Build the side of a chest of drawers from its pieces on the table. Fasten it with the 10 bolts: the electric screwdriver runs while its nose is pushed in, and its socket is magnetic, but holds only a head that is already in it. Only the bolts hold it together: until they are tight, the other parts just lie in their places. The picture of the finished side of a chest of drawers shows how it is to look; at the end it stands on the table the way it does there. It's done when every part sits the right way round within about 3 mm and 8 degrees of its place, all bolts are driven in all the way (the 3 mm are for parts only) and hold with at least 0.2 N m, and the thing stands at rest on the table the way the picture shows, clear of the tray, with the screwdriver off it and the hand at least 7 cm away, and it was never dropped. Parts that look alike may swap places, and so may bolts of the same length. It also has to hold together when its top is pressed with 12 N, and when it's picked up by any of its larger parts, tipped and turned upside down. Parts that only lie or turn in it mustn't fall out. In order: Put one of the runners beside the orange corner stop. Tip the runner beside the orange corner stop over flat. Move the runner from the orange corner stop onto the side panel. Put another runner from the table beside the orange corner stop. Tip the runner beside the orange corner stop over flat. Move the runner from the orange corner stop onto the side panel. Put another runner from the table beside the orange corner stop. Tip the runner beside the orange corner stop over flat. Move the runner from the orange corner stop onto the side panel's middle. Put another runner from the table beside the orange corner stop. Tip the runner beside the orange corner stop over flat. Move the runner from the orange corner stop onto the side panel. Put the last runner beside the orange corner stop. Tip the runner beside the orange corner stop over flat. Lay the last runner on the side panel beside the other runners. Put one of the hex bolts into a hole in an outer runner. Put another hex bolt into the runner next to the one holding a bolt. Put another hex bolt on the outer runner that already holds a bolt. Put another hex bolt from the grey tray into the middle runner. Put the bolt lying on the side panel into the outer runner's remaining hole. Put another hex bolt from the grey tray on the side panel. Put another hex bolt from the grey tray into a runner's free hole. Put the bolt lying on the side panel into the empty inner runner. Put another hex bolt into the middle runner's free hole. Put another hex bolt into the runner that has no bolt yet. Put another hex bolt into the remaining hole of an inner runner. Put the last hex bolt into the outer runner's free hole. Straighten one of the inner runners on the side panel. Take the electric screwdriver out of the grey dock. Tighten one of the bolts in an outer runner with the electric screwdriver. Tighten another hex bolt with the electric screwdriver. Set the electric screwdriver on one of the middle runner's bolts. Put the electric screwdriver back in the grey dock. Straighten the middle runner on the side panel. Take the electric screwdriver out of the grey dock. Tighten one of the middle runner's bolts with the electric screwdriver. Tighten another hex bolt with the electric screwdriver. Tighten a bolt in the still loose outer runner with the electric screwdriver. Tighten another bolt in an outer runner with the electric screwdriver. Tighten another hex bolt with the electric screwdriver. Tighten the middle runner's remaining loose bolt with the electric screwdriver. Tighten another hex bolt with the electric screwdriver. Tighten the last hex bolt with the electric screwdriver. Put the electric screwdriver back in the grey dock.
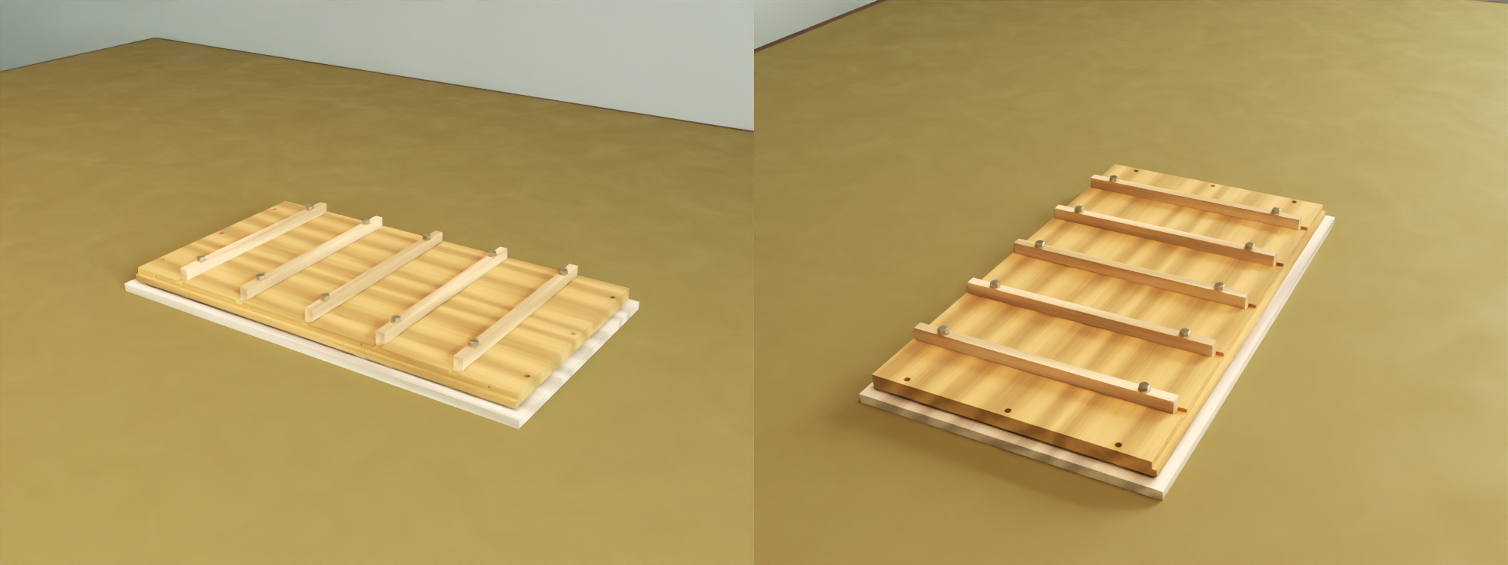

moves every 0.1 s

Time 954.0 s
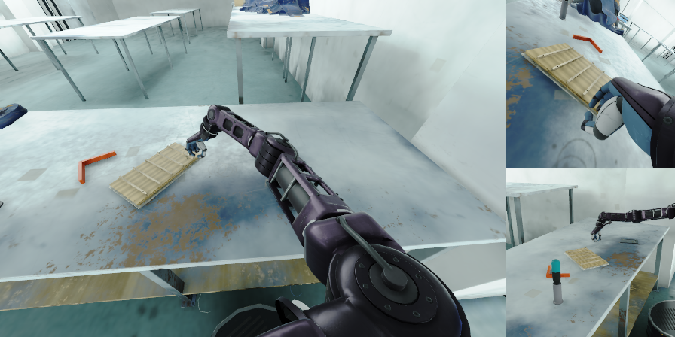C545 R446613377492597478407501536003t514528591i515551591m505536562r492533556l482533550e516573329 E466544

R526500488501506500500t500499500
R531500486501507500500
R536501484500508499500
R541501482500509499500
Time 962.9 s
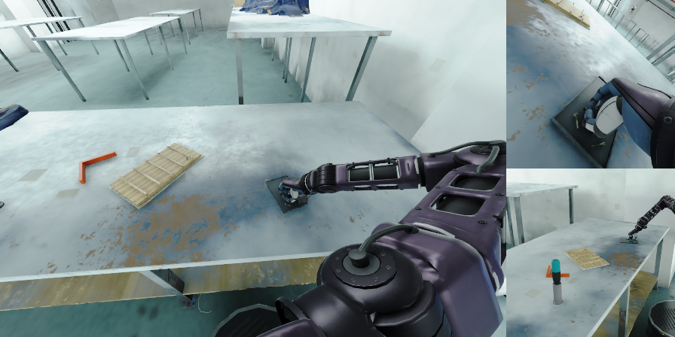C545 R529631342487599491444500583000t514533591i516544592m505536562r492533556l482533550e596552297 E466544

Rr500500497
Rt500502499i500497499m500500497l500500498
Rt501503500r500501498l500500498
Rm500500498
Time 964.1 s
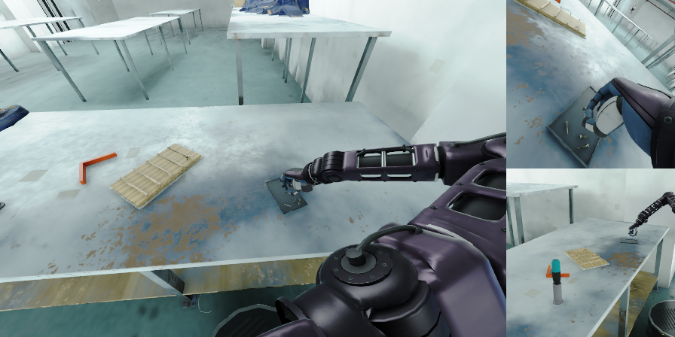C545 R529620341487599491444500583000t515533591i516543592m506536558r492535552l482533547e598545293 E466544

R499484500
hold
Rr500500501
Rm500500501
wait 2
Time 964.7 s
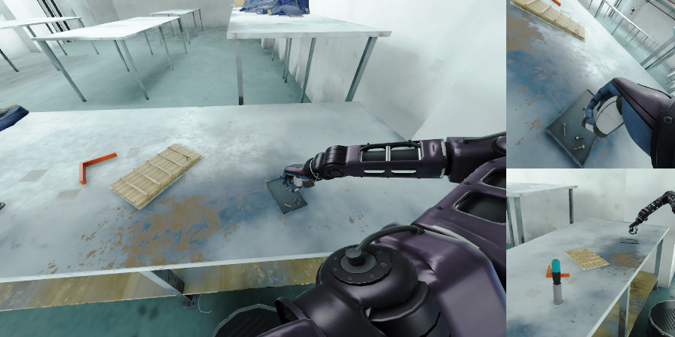C545 R529616342487599490443500582000t515533590i516543592m506536559r492535552l482533547e598543292 E466544

hold
hold
Rt500501499
hold
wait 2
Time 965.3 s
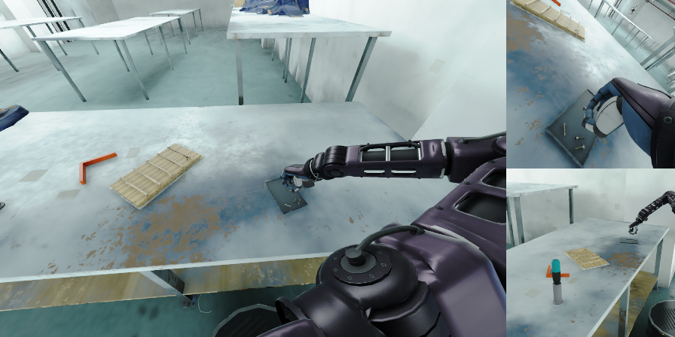C545 R529616342487599490443500582000t515533590i516543592m506536559r492535552l482533547e598543292 E466544

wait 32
R499498499
R499494499
R499488500e500488500
R499483500e500481501
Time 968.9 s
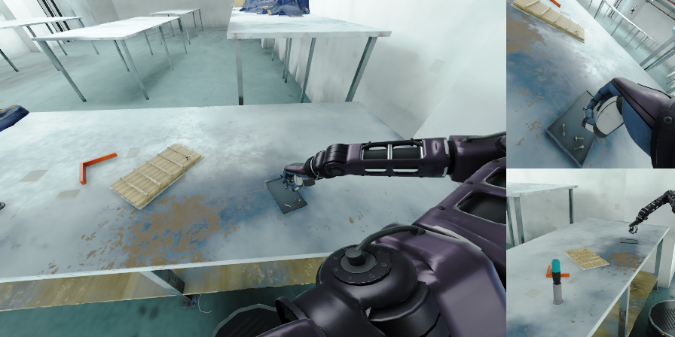C545 R529614341487599490443500582000t515533590i516543592m506536559r492535553l482533547e598542291 E466545

R499478500e500476501
R499474499e500473501
R499470499e500469500
R499466499e500466500
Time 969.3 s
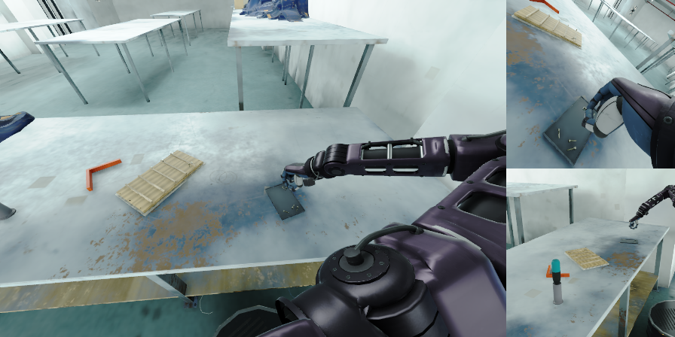C545 R529614341487599490443501582000t515533590i516543592m506536559r492535553l482533547e598541291 E466544

R499464500e501464501
R499463500e501462502
R499464499e502463503
R500464499e503464504
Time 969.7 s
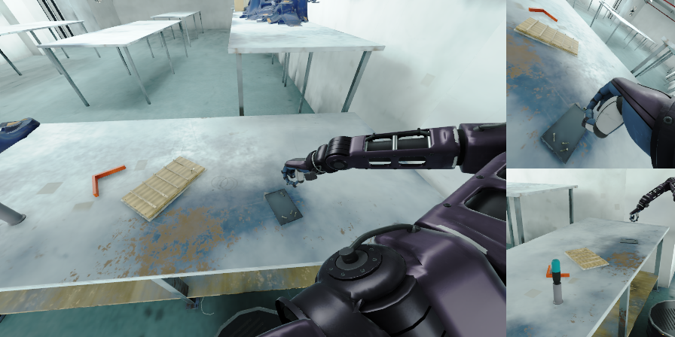C545 R529609342487599490443501582000t515533590i516543592m506536559r492535552l482533547e597535290 E466544

R499466499t499501499e504466505
R499469500e505468506
R499473500e505472508
R500478499e506477508
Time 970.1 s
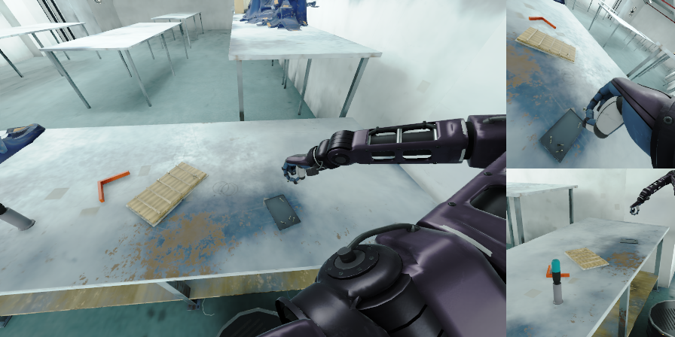C545 R529605342487599490443501582000t514532590i516543592m506536559r492535553l482533547e596533290 E466544

R499484499e506483508
R499490499t501502500e506489508
Re505495507
hold
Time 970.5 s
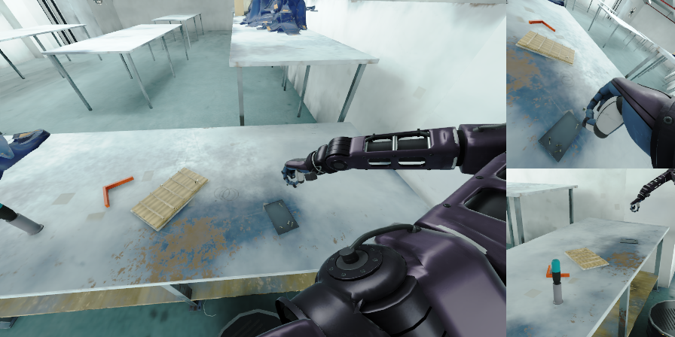C545 R529611342487599490443501582000t514533590i516544592m506536559r492535552l482533547e597538291 E466544

hold
hold
Rt500501499
hold
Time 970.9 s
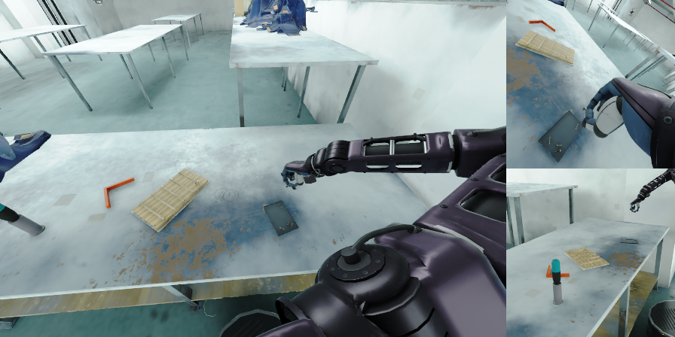C545 R529612341487599490443501582000t514533590i516544592m506536559r492535553l482533547e597539291 E466544

hold
hold
hold
B502503499
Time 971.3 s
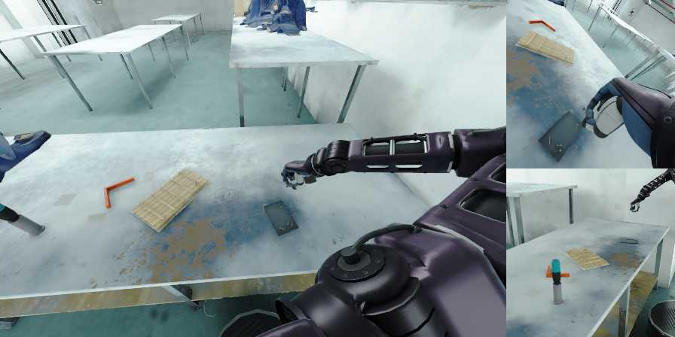C545 R529612341487599490443501582000t514533590i516544592m506536559r492535552l482533547e597539291 E466544

B506512496
B512524492
B517535489
B522543486
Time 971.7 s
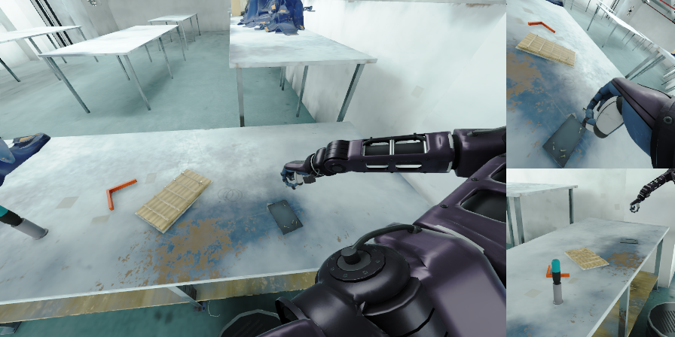C545 R528612341487599490443500582000t514533590i516544592m506536559r492535553l482533547e594539290 E466544

Ri500498499 B526550483
B527553482
B528555482
B528554482
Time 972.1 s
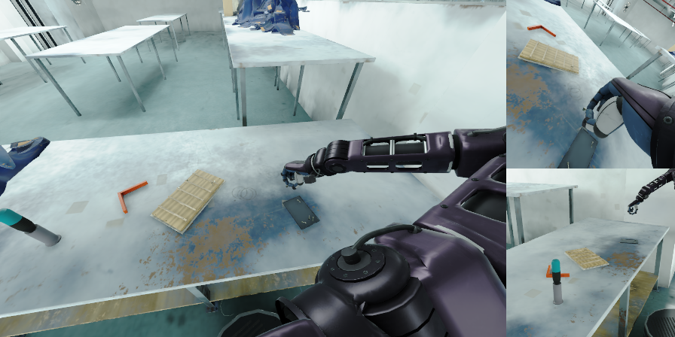C545 R529612341487599490443500582000t514533590i516543592m506536559r492535553l482533547e597539291 E466544

B526551483
B523545485
B518535488
B512524492
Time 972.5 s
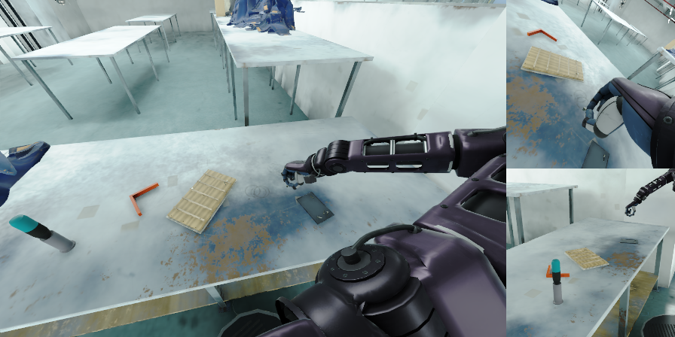C545 R530612342487599491443501582000t514533590i516543592m506536559r492535553l482533547e599539291 E466544

B506513496
B503507498
B504511496
B508522493
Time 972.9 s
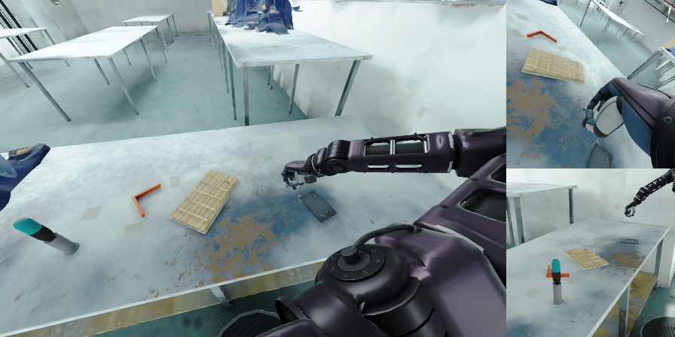C545 R529612342487599490443500582000t514533590i516543592m506536559r492535552l482533547e596539291 E466544

B512535489
B516545486
B519553484
R498500500 B520557483
